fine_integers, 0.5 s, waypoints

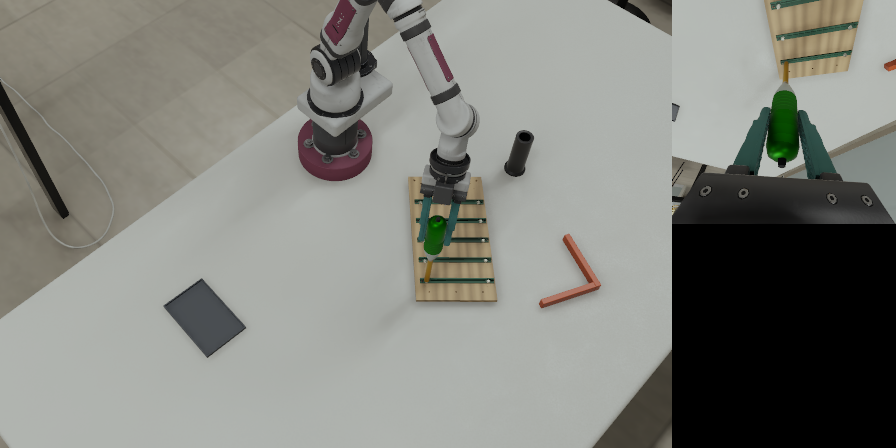R 377 -115 186, 19 -29 -94, 85 52 1, 35. Camera 769 -769 1345, -39 39 -83, 71 71 0
37694,-11518,18602,13817,24529,-2349,3539

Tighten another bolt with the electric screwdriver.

37694,-11518,18202,13893,24507,-2500,0
